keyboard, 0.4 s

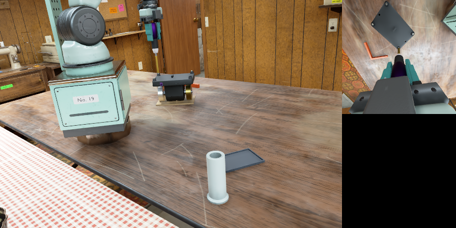R -89 121 1322, 0 100 0, -70 0 -71, 35. Camera 408, -4 35 94, 99 10 0

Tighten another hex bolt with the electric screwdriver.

> f6 x35
